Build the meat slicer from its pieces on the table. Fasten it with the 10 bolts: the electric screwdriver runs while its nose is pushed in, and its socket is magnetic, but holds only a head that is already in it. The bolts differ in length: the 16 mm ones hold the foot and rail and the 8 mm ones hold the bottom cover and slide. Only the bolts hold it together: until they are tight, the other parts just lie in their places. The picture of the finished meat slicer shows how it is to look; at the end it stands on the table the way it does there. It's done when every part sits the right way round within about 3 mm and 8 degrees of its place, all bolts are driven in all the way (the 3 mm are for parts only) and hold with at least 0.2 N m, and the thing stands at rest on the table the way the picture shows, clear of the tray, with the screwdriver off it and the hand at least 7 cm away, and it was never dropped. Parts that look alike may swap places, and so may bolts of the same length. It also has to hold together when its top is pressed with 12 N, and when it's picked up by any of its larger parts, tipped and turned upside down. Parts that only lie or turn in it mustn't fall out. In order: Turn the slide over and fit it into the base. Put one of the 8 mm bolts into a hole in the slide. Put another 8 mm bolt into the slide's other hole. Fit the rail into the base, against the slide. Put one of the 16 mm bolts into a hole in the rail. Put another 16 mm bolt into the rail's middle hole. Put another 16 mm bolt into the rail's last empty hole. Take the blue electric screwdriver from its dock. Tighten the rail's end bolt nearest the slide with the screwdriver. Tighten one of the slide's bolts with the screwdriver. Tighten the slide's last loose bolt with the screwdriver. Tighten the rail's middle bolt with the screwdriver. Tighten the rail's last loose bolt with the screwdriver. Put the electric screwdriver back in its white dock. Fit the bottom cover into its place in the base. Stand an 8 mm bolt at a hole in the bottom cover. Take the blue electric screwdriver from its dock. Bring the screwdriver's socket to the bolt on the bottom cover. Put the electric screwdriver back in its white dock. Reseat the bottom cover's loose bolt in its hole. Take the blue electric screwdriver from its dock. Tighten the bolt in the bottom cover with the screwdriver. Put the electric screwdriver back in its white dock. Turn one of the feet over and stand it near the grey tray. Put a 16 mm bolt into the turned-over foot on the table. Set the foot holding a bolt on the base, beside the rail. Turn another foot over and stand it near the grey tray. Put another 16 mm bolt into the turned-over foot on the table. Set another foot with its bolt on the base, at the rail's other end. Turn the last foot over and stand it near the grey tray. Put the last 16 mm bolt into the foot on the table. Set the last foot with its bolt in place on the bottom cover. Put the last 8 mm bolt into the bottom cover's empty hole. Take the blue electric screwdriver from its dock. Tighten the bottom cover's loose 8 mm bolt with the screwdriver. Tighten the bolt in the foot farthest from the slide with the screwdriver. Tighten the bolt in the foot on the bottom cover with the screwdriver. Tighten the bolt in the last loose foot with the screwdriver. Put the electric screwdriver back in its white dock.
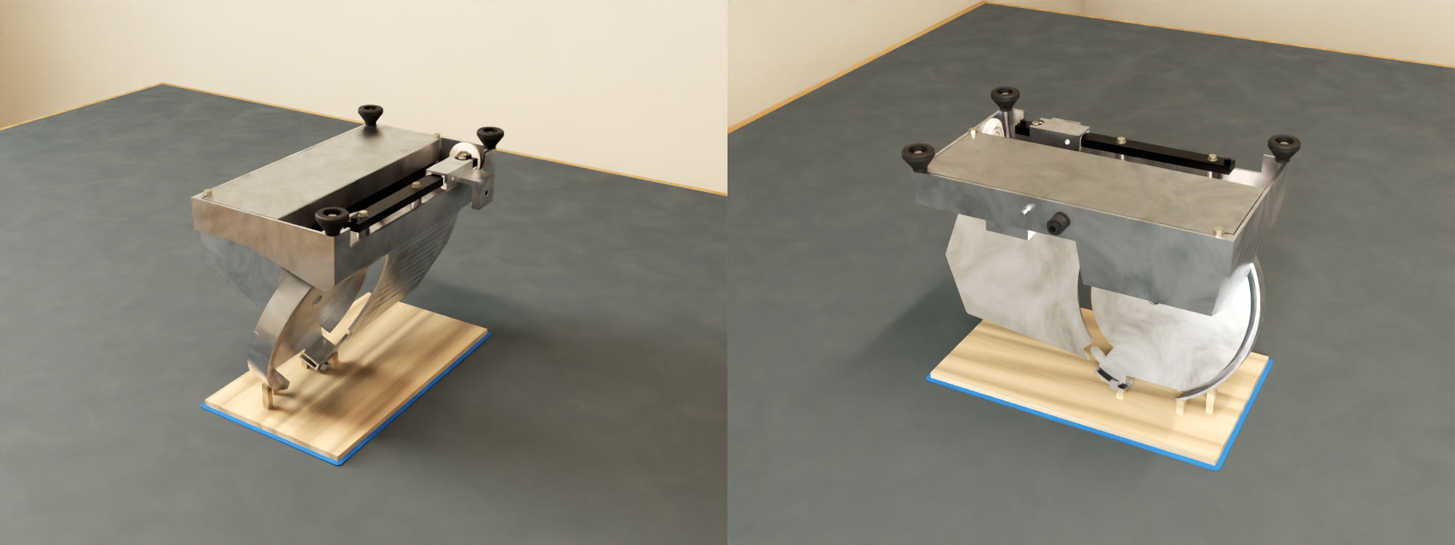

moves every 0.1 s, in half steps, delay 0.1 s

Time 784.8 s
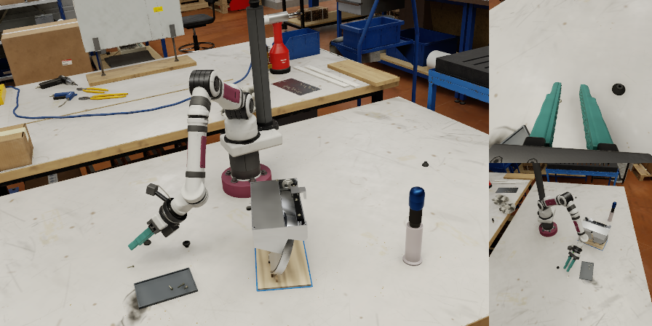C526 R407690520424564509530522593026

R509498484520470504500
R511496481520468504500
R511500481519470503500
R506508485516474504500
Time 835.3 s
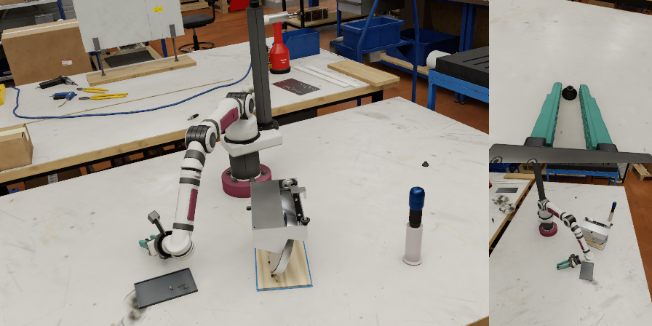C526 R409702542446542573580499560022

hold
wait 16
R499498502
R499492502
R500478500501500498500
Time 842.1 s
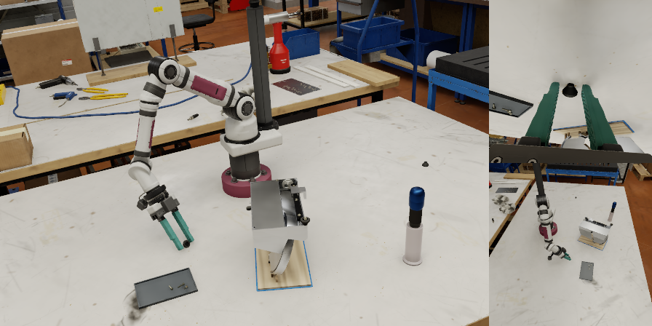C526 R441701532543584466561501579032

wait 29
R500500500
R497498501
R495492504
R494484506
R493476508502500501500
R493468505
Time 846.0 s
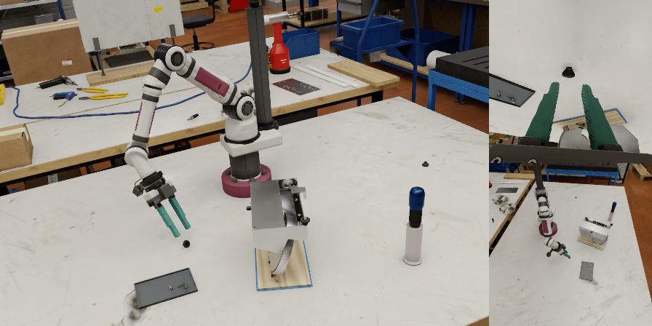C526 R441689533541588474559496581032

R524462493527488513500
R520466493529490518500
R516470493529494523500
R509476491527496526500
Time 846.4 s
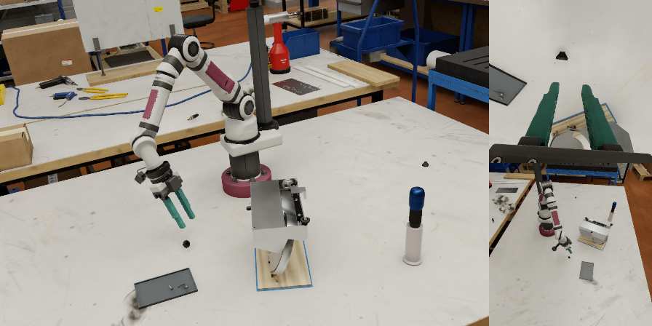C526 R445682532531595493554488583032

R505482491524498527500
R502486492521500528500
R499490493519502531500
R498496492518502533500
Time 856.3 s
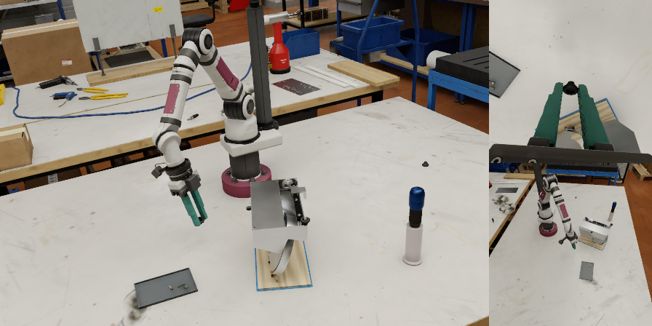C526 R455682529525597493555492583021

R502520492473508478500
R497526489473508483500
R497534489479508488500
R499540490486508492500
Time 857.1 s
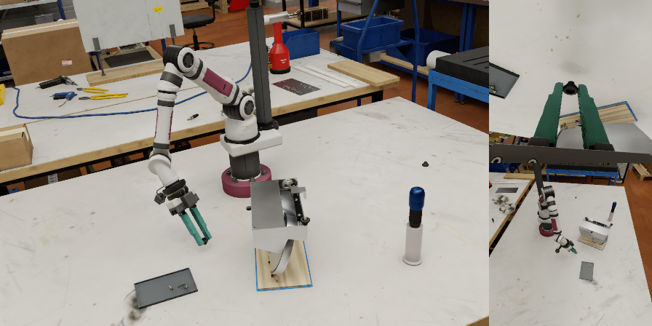C526 R456697525540586468561501579021

R502522496
R501512498
R502506501
hold
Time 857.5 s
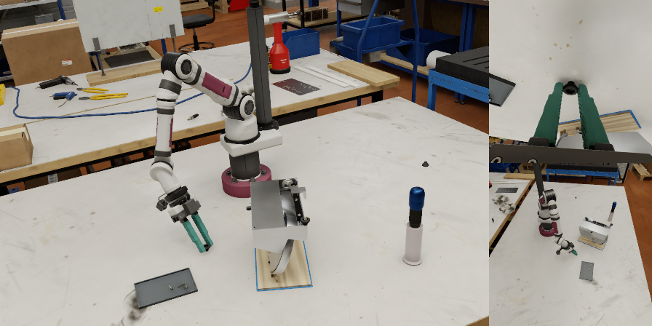C526 R456700525540586468561501579021

hold
R500502500
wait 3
R500502500500502500515
R500502500500502500511
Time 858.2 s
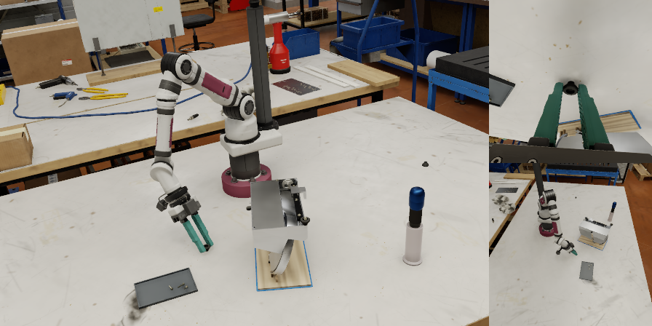C526 R456700525540586468562501579021

hold
hold
hold
hold
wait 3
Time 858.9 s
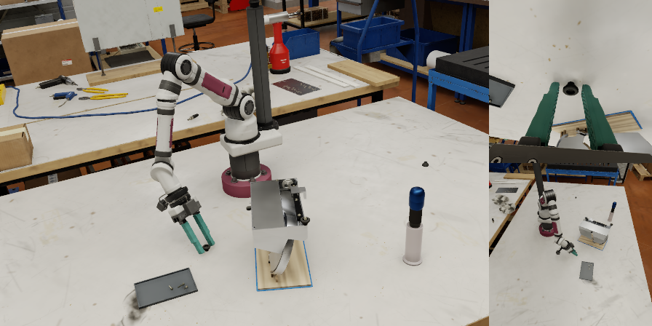C526 R456701525540586468562501579032

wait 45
R499496502
R496492503
R495488504
R493482505
R491472504500498500500
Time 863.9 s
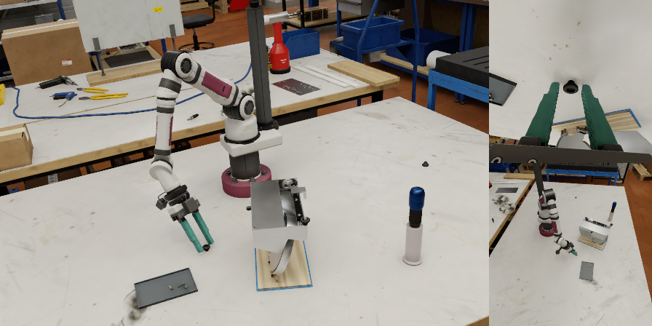C526 R456699525540586468562501579032

R492466498503496499500
R493468480505490498500
R494474465509486500500
R494486449514480503500
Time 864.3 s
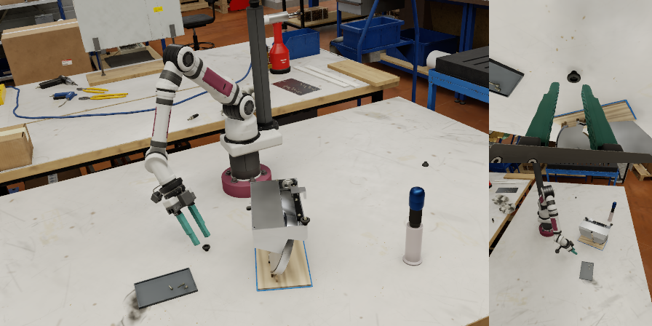C526 R454693524541586471559499581032

R491498438518478505500
R486504438521480512500
R482506442524484518494
R475506445523490524500
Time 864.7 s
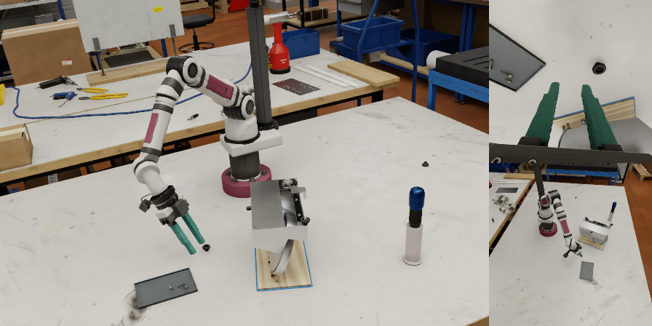C526 R452691512540591489546490588032

R473504449521494528500
R473500451518498530500
R472498452514504533500
R471494454511508534500
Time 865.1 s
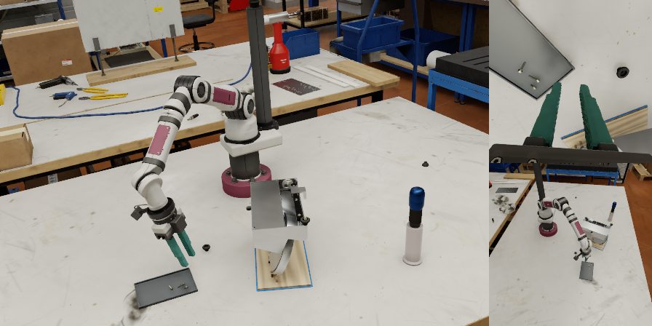C526 R445692500518598508545484588026

R471488457508510534500
R475486459504510534500
R478490461502510533500
R482502470501510528500
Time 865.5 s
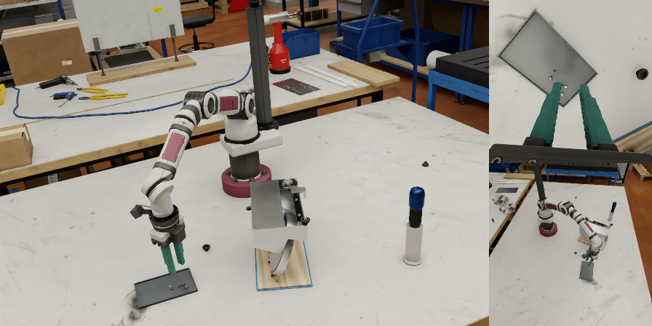C526 R440690492497599513553490584026

R485514478500510521500
R490526485498506512500
R495532493498502508500
R497526496
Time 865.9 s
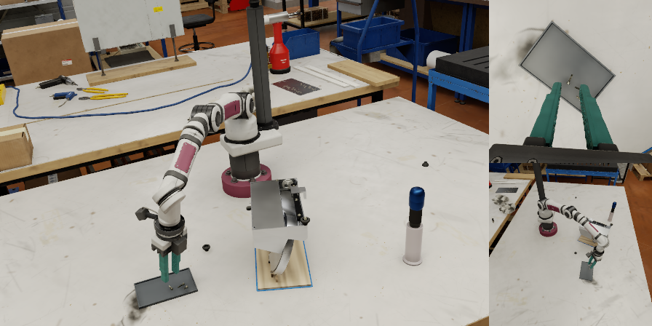C526 R436693487482597514560499580026

R498518499
R500510500
hold
hold
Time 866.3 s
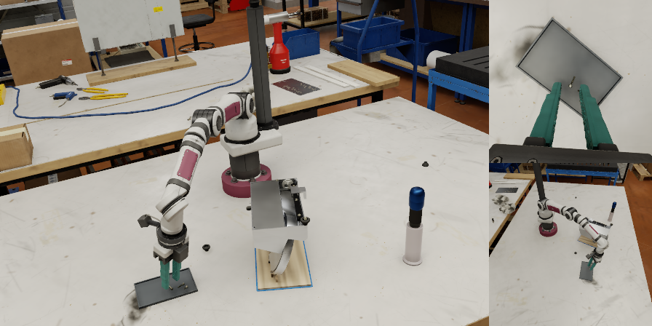C526 R436697486481597514560500580026

hold
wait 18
R499502502
R499504502500500500492
R497508501500498500500
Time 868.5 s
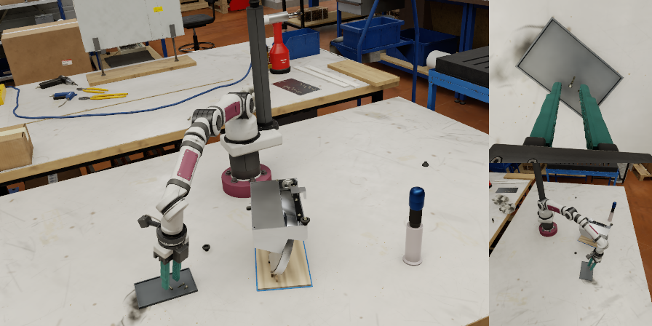C526 R436697486481597514560500580026

R496512503
R497516505
R498518504498498499500
R499516502
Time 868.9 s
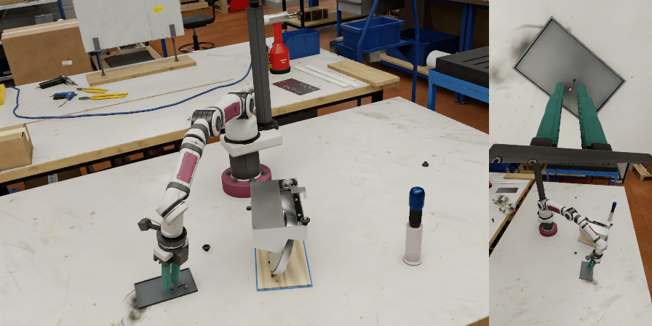C526 R435700487481597513559500581018

R499512502
hold
R498504499
hold
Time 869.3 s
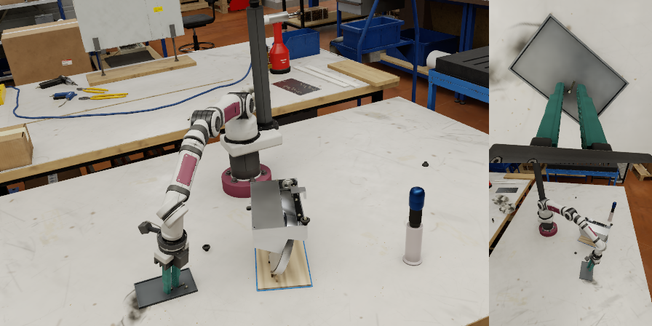C526 R435702487481597513558501581018

hold
hold
R500502500500500500482
hold
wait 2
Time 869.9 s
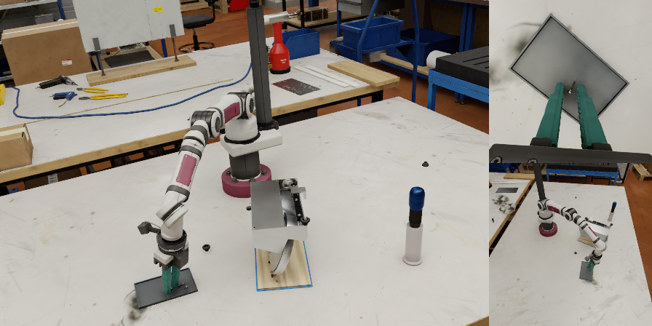C526 R435702487481597513558500581010

hold
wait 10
R500498500
R499490502
R496480503500498500500
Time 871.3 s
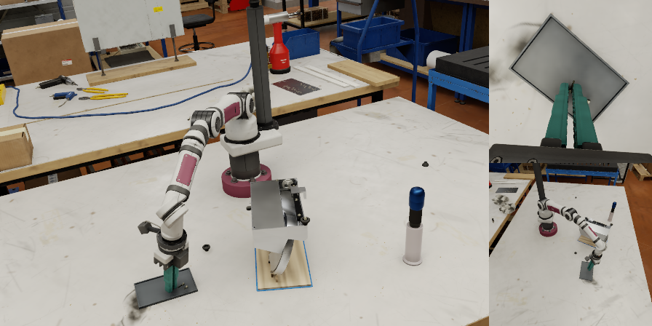C526 R435702487481597513558501581006

R490472506502494501500
R483470511503488499500
R473476519503480499500
R464486528503472499500
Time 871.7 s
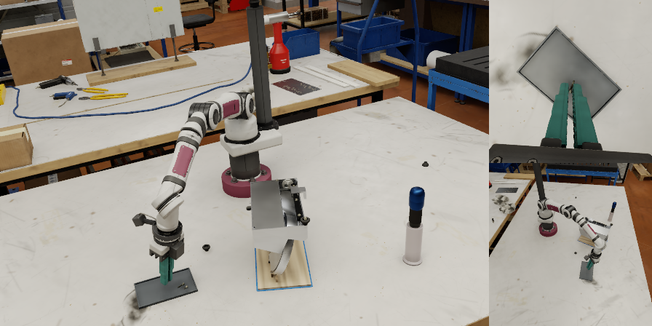C526 R431696490480597512551500586006

R460492535501468498500
R461496538501466498500
R462498540502464501500
R466498545502464501500
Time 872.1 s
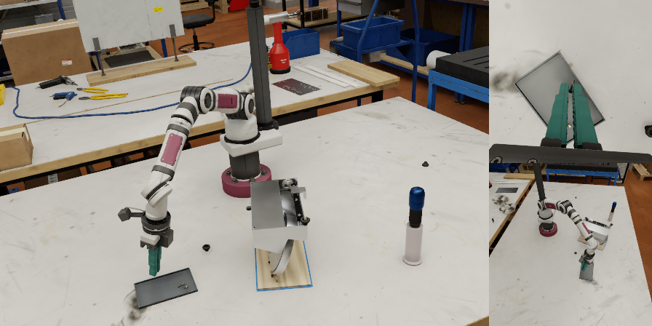C526 R423695498479597507527499596006

R469498547501466498500
R473498549501464498500
R478498552502464501500
R484496553502466501500
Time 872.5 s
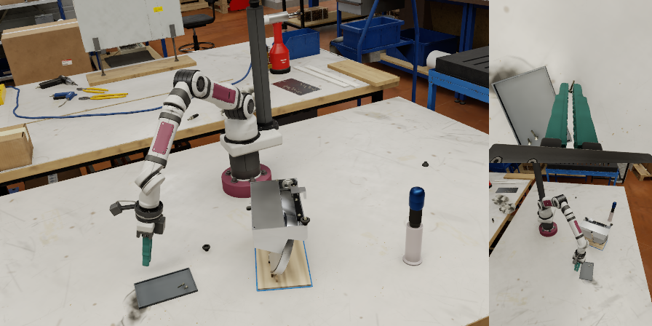C526 R418694507478598502503499600006

R490496556500466500500
R493496558500464500500
R497500555500466500500
R500508550500472500500
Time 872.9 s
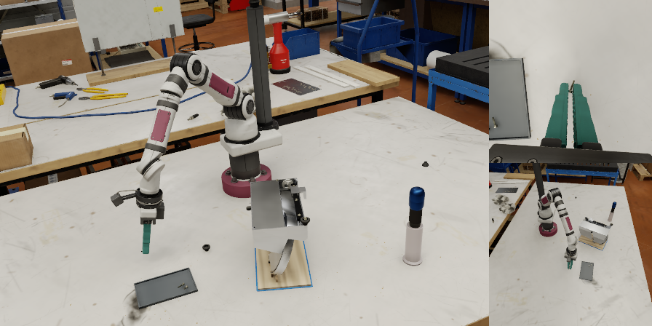C526 R416694521478597494473500596006

R501518539500480500500
R502526526500486500500
R501532514500492500500
R502532505
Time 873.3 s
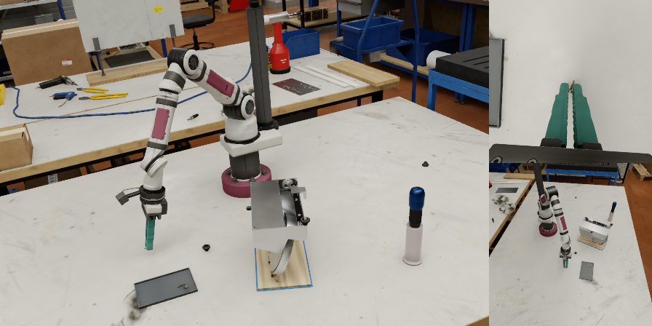C526 R416699527479597491462500593006

R502526501
R500514500
R500508500
R500504500
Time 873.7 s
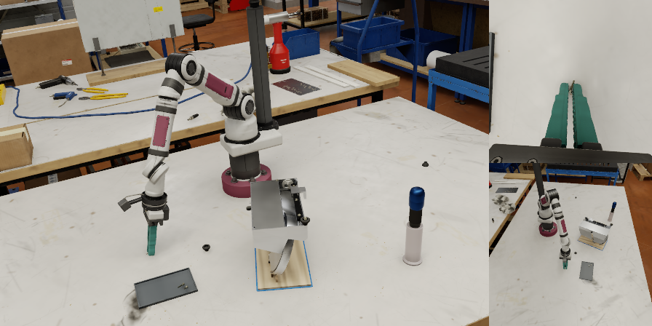C526 R416703528479597491462500593006

R501504498
hold
hold
hold
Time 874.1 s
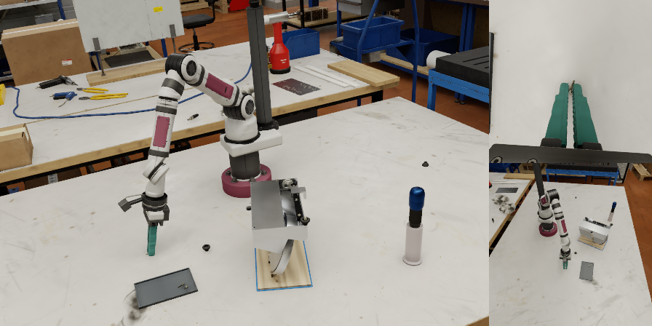C526 R416703528479597492462500593006

hold
hold
R500504500498500499520
hold
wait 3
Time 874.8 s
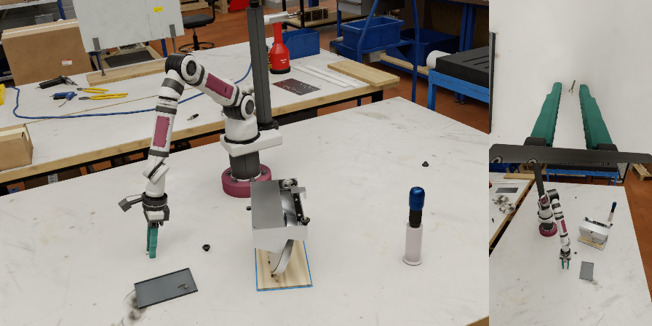C526 R416703527479597491462501593025

hold
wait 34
R499500502
R501496503
R502486501502500501500
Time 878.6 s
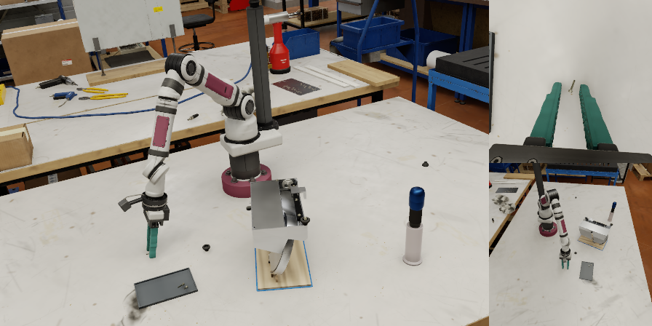C526 R416703528479597491462501593026

R504474502502502501500
R505464503503504504500
R510456508504508509500
R511454513506512517500
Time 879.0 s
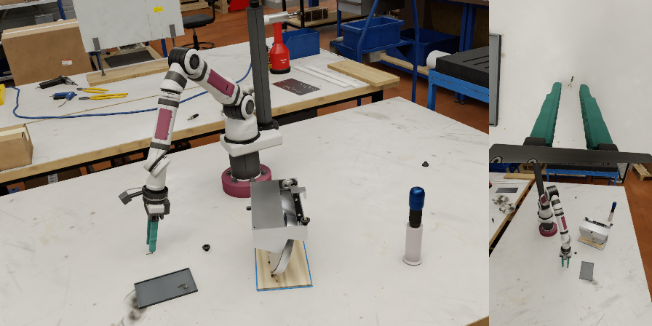C526 R417695529476597493465498594026

R510456515508516523500
R507462516506518526500
R506470515501518530500
R503478511499516531500
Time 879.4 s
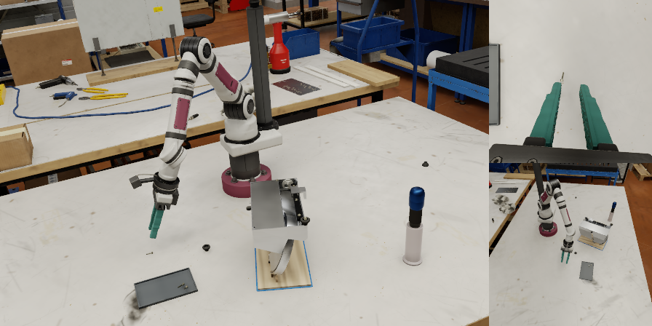C526 R419687532457590500478489597026

R502486505496514532500
R501496498493510533500
R505506491489506533500
R508518486486502529500
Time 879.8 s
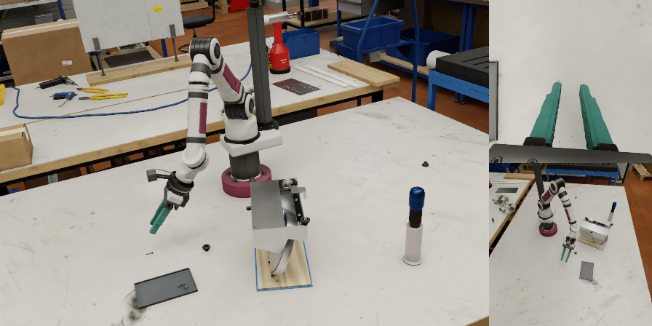C526 R419686532439579500488490599026

R507532483486498522500
R502542483487498516500
R498542487491498509500
R495536493495498504500
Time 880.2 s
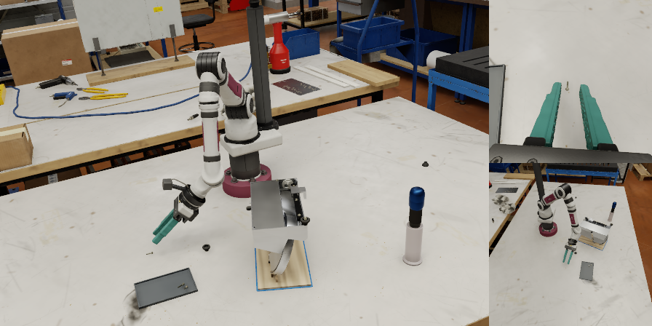C526 R420694528428569492488499599026

R495526497
R496516500
R497506501
hold
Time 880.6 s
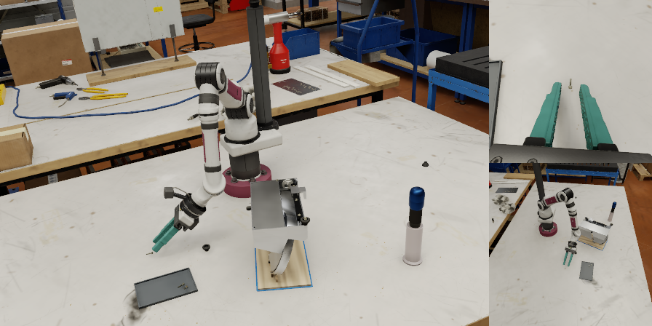C526 R419698528427568492488499599026

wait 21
R498500499
R496502498500500500487
R494504499
R490506501
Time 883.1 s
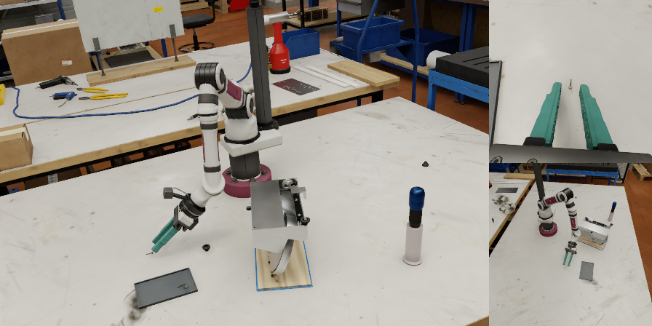C526 R418698528427568491488499599026

R488506500
R487508499
R488510498
R491512500
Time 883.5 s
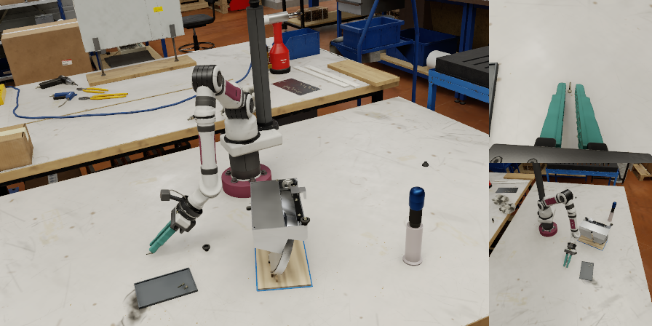C526 R415700528427568492488499599013

R495512502
R497508501
R498506499
hold
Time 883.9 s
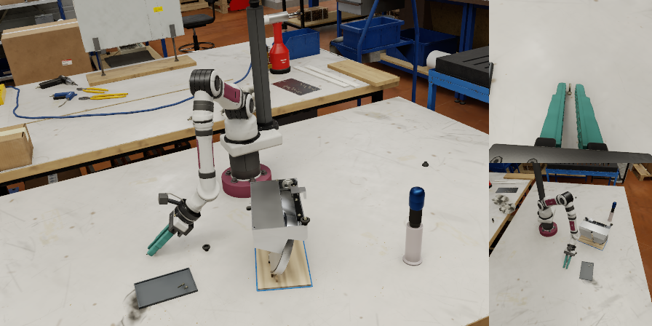C526 R414702528427568492488499599013

R500502500
R500502500500500500487
hold
hold
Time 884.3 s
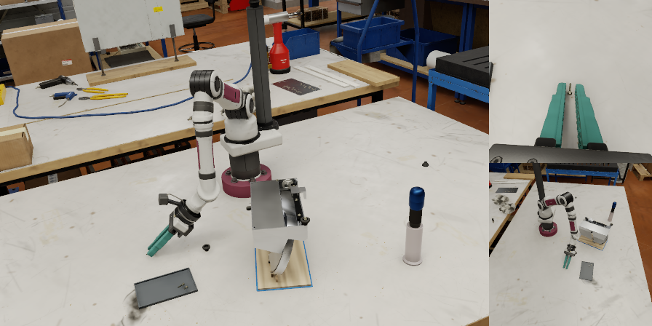C526 R414702527427568491488499599012

hold
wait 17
R499500502
R499494502
R499482502500502500500
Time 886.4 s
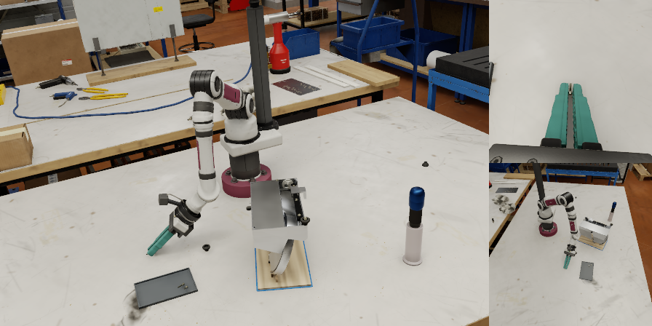C526 R414702528427568492488499599006

R499472506500504500500
R495462518504508497500
R490454531508514498500
R489452549510522494500
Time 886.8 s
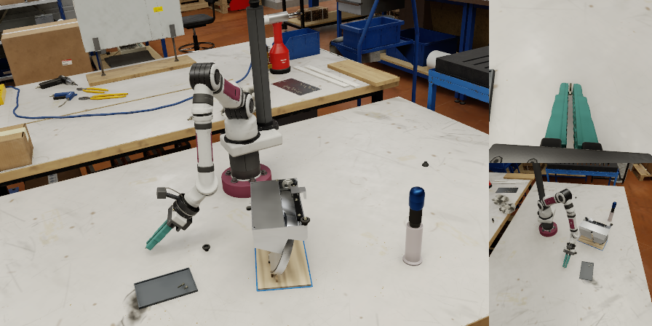C526 R413695530428569495492498600006

R491454561512530491500
R497458563512532486500
R506462556511532481500
R515466547506530476500
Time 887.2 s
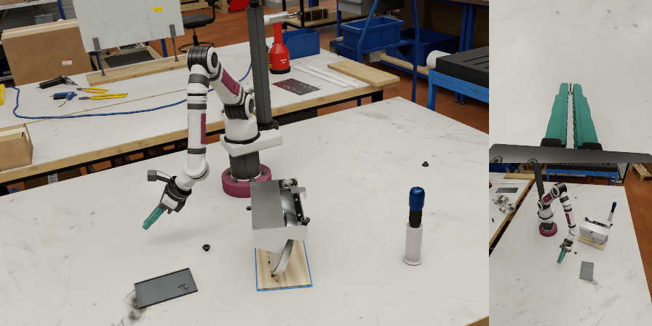C526 R412685543435574515511490599006

R523472538502526471500
R532476525499522470500
R538480514495520468500
R540484502493518467500
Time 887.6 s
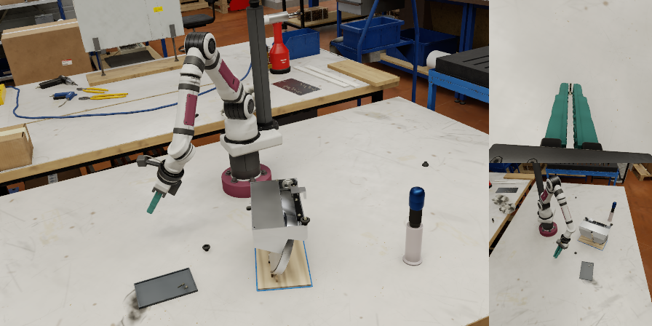C526 R417680549452584525525486596006

R542488494490514465500
R544492486488510464500
R546494480485508464500
R546496475483506465500
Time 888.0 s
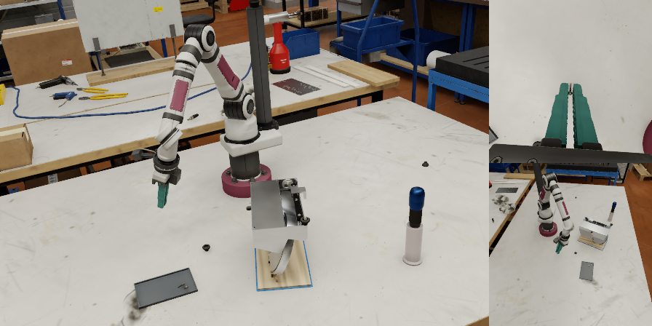C526 R426677548477595523531485594006

R546498471481504464500
R545502468481504464500
R545504468481504464500
R544506465480504466500
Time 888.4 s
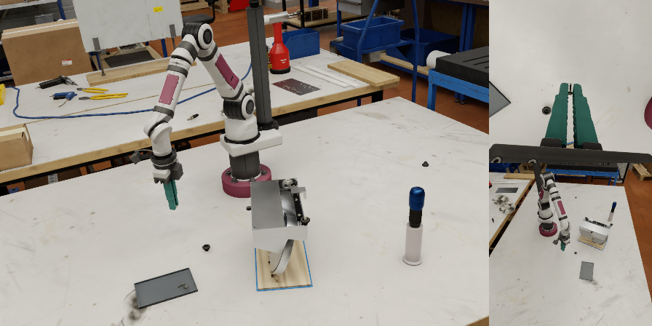C526 R438676542506599509532489594006

R544510465480504466500
R543514464478504465500
R543518464477504467500
R540524465479506468500
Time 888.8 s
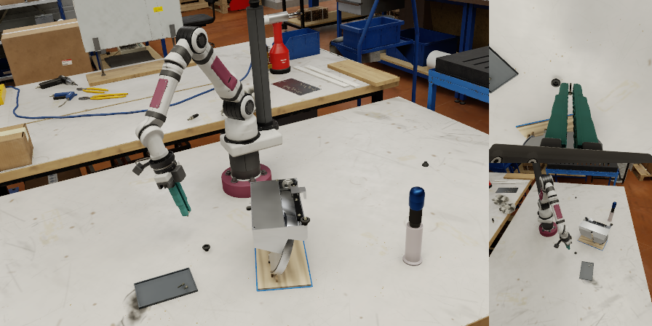C526 R446678535527596497532494595006

R535530467481508469500
R525538471483510472500
R518544476485508478500
R511544483489506487500
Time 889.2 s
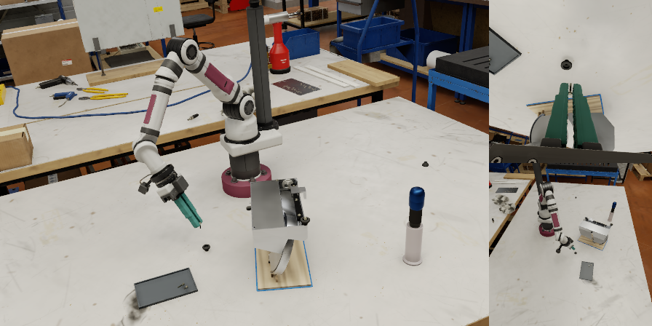C526 R454685528549585482537499593006

R506542489494504494500
R502532496
R499520497
R500510500
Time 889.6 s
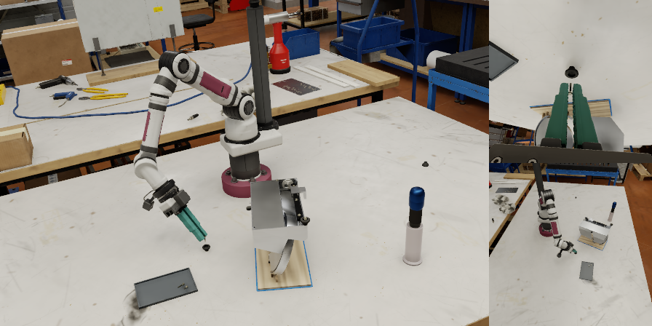C526 R455693526552582477539501592006

R500504500
hold
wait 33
R500502500
R500506500
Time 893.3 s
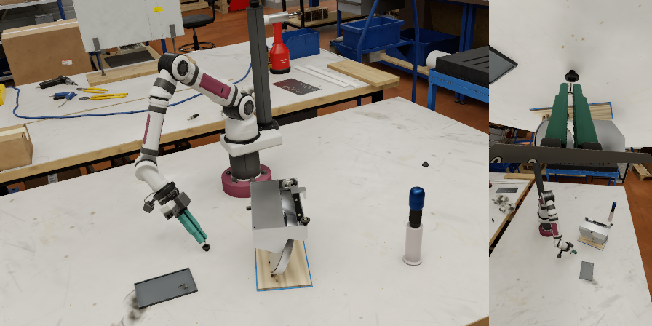C526 R455694526552582477539501592006

R501510503
R501510503
R500510500
R500510500
